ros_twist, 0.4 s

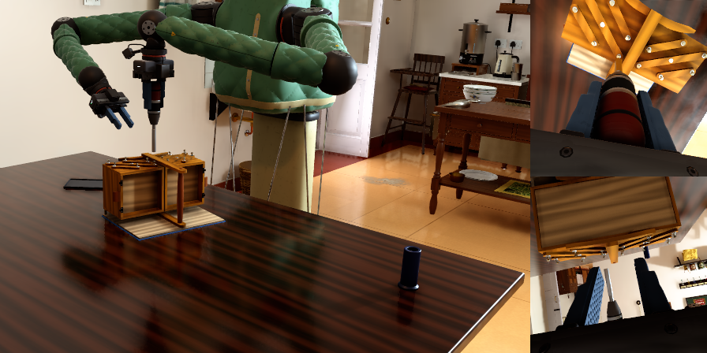R 673 -45 238, 8 83 -56, -99 10 0, 33. L 748 166 336, 0 0 -100, -100 0 0, 35. Camera 1954 1449 631, -78 -57 -27, -60 80 5

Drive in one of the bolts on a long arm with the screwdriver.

right_twist: {linear: {x: 0.000, y: 0.000, z: 0.000}, angular: {x: 0.00, y: 0.00, z: 0.00}}
right_gripper: {position: 0.033}
left_twist: {linear: {x: -0.002, y: 0.005, z: -0.005}, angular: {x: 0.00, y: 0.00, z: 0.00}}
left_gripper: {position: 0.025}
